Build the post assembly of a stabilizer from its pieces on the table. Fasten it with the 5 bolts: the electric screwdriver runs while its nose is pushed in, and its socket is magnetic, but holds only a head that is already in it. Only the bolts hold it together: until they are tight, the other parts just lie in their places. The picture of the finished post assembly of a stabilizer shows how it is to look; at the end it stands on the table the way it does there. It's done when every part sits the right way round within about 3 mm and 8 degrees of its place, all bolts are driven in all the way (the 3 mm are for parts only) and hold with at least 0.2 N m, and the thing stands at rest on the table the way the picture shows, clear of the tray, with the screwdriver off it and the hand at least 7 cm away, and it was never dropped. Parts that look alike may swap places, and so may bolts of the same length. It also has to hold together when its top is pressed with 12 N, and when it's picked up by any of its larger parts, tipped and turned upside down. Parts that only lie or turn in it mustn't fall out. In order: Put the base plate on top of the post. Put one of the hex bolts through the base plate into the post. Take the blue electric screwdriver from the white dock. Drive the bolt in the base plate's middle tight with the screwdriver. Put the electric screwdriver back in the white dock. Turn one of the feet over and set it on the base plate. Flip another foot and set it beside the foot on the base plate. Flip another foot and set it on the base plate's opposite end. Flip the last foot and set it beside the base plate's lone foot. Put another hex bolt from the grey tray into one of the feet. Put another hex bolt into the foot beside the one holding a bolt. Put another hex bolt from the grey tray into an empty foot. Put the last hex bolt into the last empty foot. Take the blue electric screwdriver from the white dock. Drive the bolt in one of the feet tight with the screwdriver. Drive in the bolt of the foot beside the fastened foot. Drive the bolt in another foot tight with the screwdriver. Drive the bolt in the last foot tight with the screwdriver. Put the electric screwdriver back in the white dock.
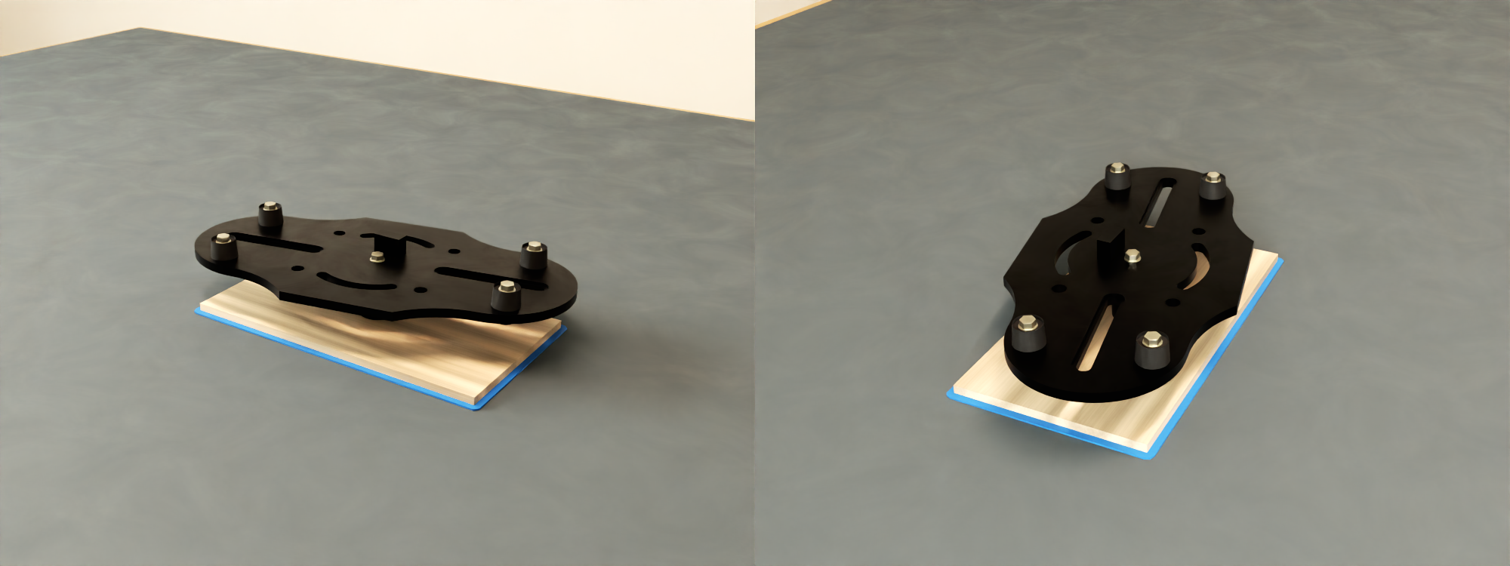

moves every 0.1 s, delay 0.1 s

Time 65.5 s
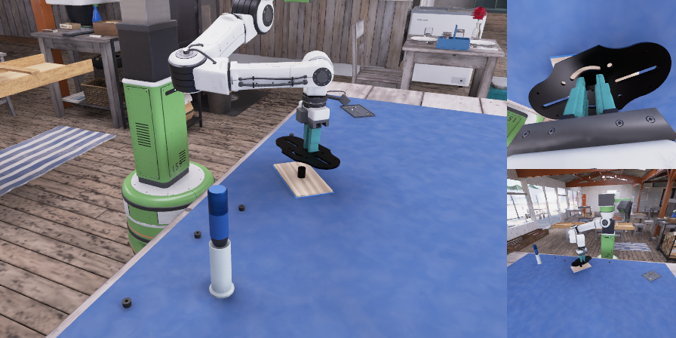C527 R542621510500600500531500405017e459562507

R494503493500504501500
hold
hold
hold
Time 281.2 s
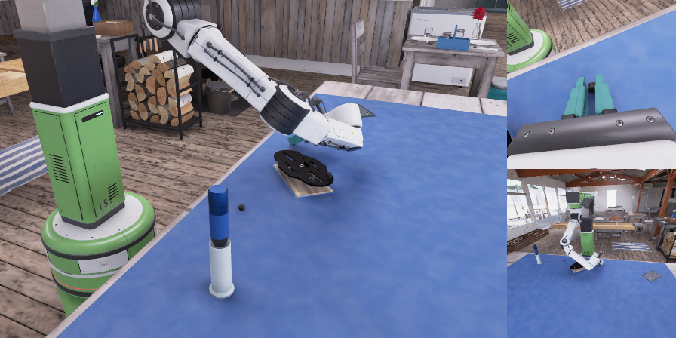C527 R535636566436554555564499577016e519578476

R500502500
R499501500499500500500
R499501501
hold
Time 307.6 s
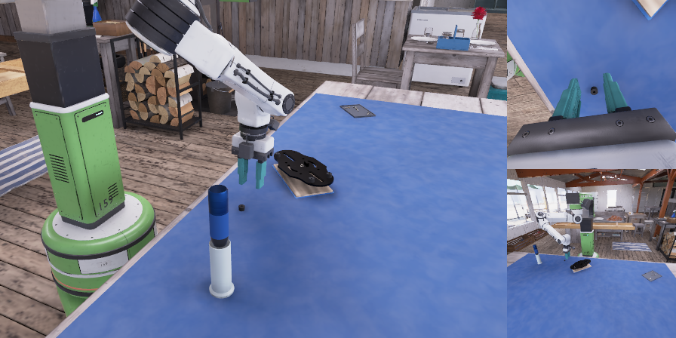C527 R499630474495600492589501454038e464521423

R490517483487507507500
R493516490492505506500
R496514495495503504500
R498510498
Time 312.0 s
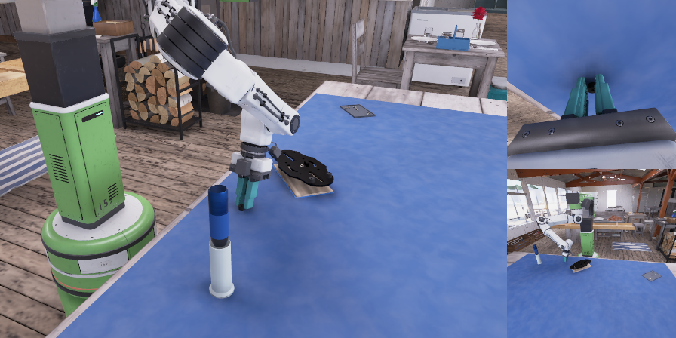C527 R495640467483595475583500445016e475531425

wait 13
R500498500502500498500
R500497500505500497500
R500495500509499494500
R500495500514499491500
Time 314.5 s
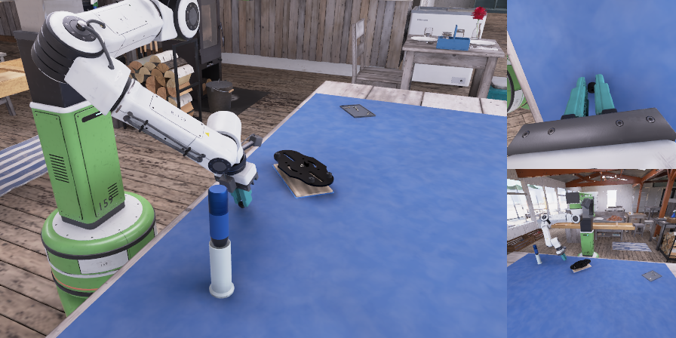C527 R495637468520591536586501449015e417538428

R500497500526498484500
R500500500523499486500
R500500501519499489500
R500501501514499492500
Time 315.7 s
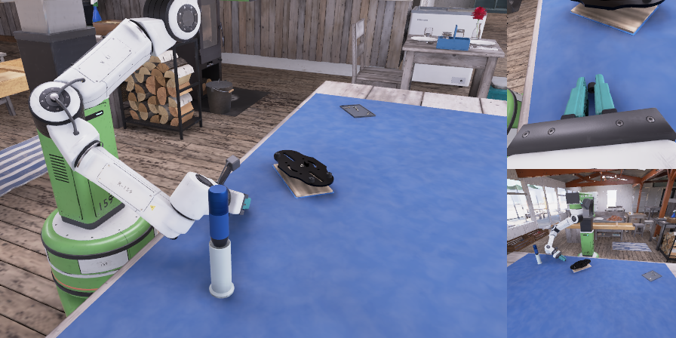C527 R495637467540554574588500452016e401569446

hold
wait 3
R500500501500500500514
hold
hold
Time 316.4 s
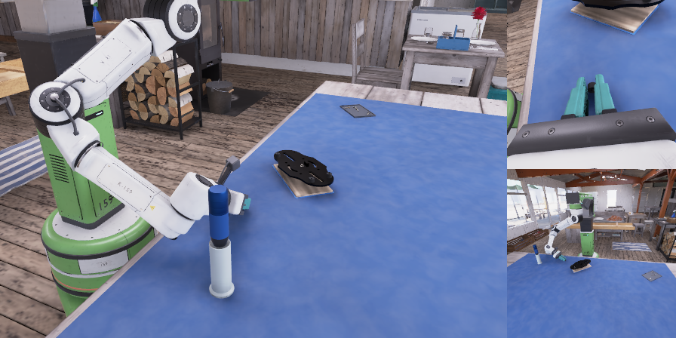C527 R495637467540554574588500452015e401569446

hold
hold
hold
hold
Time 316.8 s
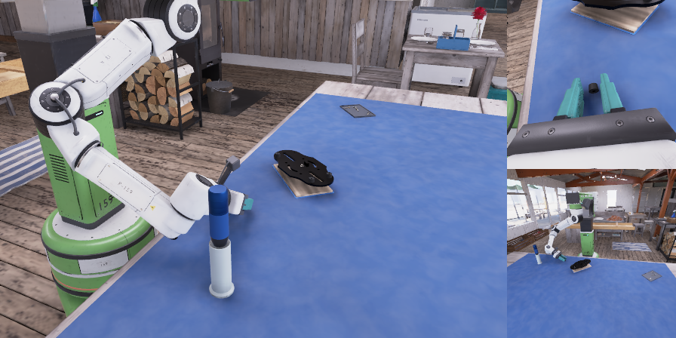C527 R495637468540554574588500452030e401569446

hold
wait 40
R500499500499500501500
R501498500496500502500
R501496501492500504500
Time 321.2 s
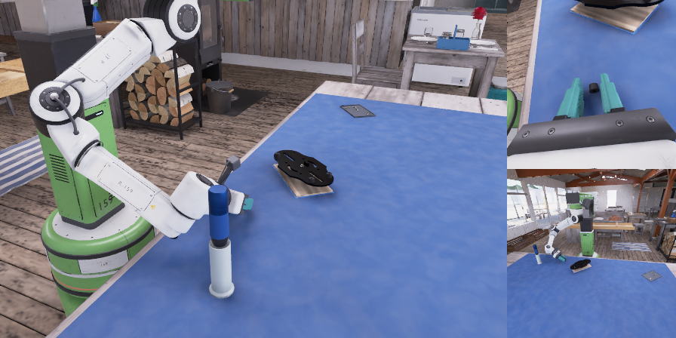C527 R495637467539556573588500452030e401568446

R500496501488500506500
R500496501483499510500
R500497502478499512500
R501498502475499513500
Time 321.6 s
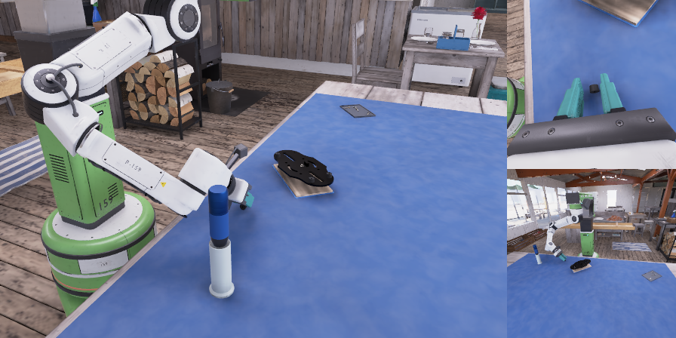C527 R496635468532573561588501453030e402559441

R501499503475499513500e546444466
R502500503475499514500
R501501502475499514500e571457475
R501501501474499513500e571473483
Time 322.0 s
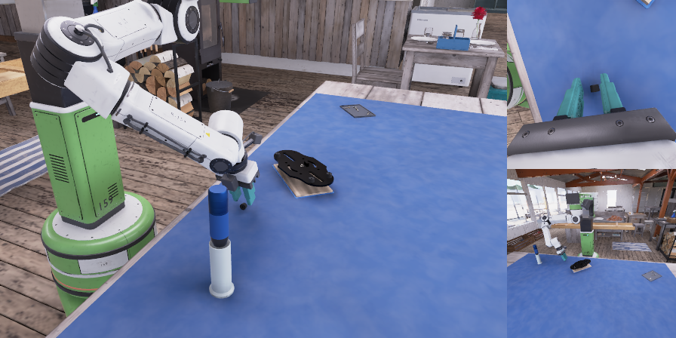C527 R496636469514594530589501454030e421536427

R500503500474500513500
R501503499476500512500
R501507499480500510500
R501507499485500508500
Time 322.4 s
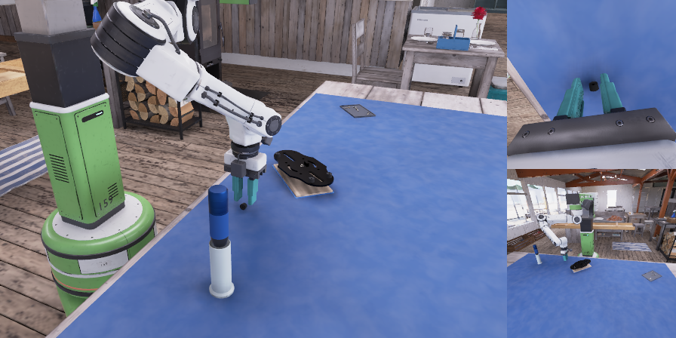C527 R496637469496600493589500455030e455531422

R500507499490501505500
R499505499494501503500
R499503500
R500502500
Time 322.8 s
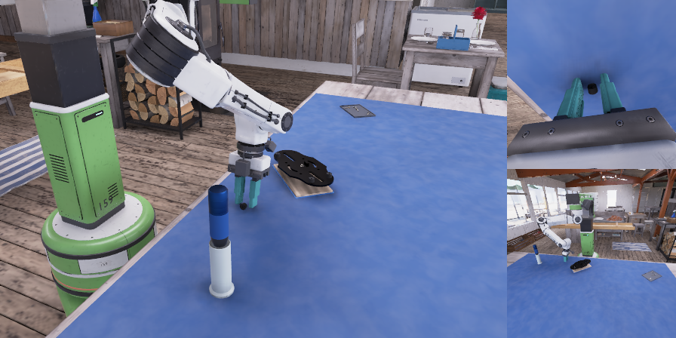C527 R496640469491598483589500455030e463534423

R500501500
hold
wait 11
R500500501500499500500
hold
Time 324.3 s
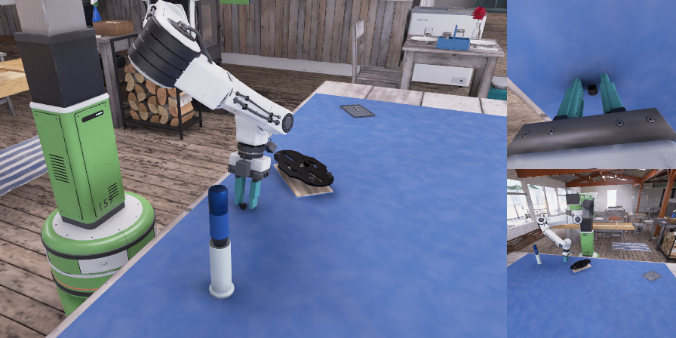C527 R497640469491598483589500455030e464535423

R500501501
R500501501500500500497
hold
hold
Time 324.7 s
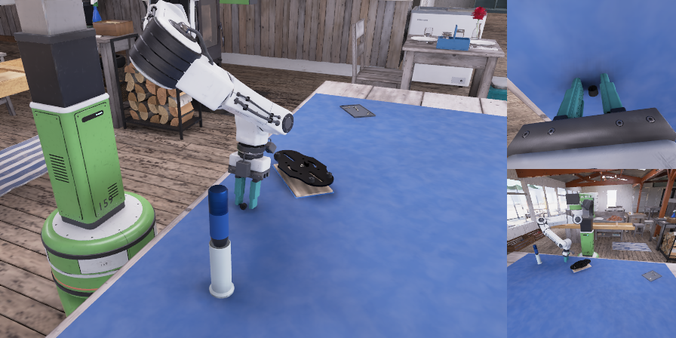C527 R497640469491598483589500455030e464535423

hold
R500500500500500500497
hold
R500499500500500500497
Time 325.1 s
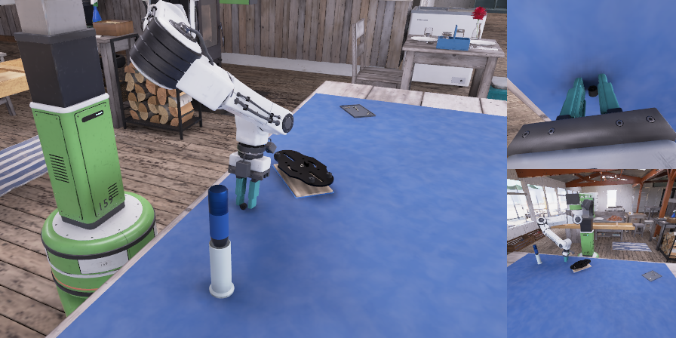C527 R497640469491598483589500455024e464535423

R500499500
R500500500500500500497
R500500500
R500500500500500500497
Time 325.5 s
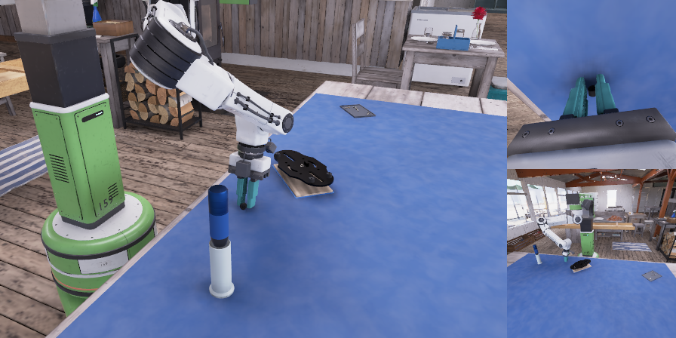C527 R497640469491598483589500455018e464535423

hold
R500500500500500500497
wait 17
R500498501501500500500
R501494502502500499500
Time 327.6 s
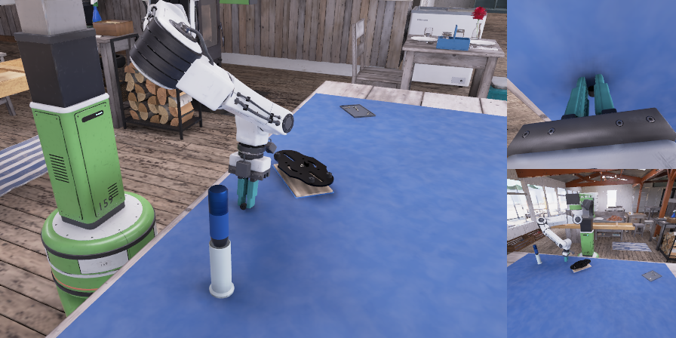C527 R497640469491598483589500455015e464535423

R503489505504499498500
R506484509507498497500
R510481516511498495500
R514478523514498493500
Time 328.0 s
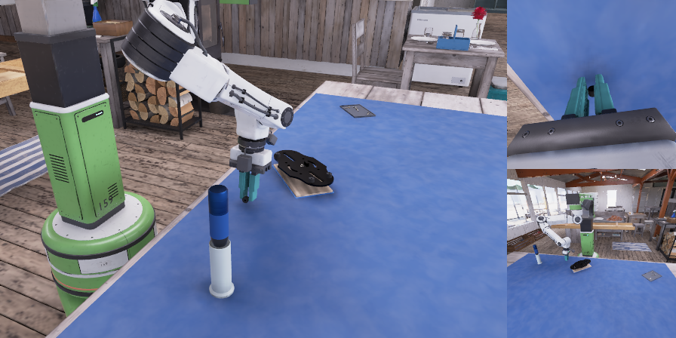C527 R499634473496600493590501457015e460530422

R518476530517497492500
R522476537521496491500
R526478542524495490500
R529482546525495490500
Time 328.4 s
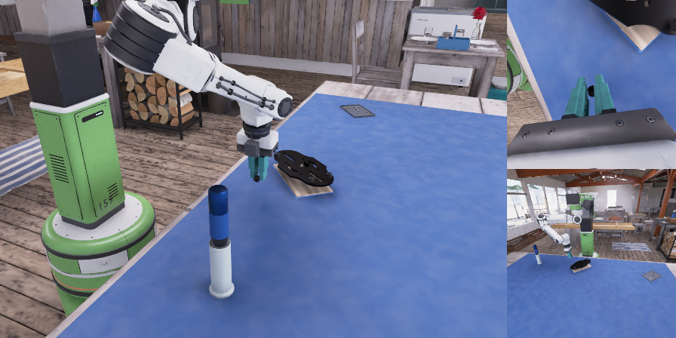C527 R507626485506598517592501461015e454529422

R530486550525496490500
R529491550525496491500e496550503
R528494549525496491500
R528497548525496491500
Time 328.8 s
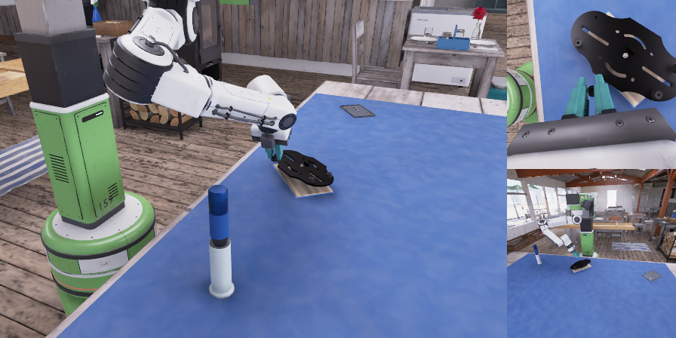C527 R520620508517582554595501469015e451548423

R526499546524496492500
R523502542523496493500
R519503537520497494500
R516505530516497495500
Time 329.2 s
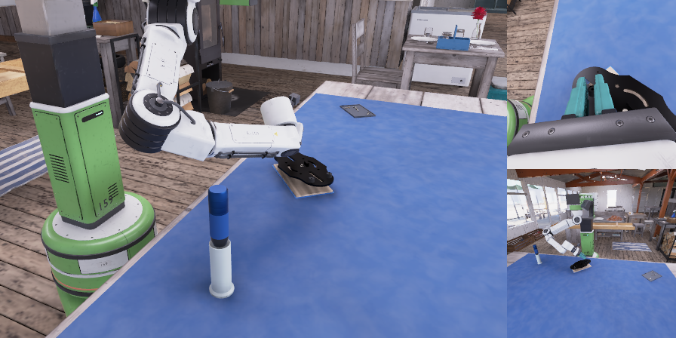C527 R530620525520559578597501474015e452574431

R512506522512498496500
R508507515509499498500
R504506509506499499500
R502504504503499499500
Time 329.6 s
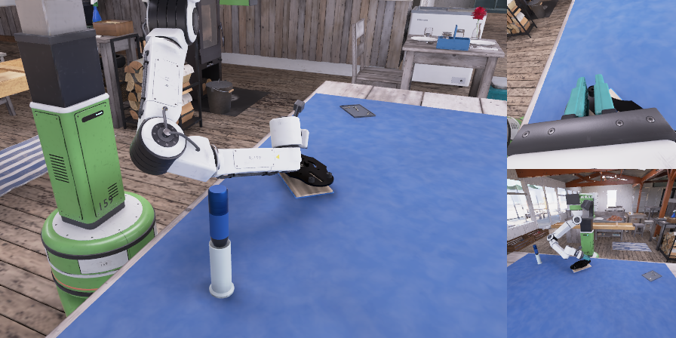C527 R534623532520547586597501477015e452584437

R501503501501500499500
hold
hold
hold
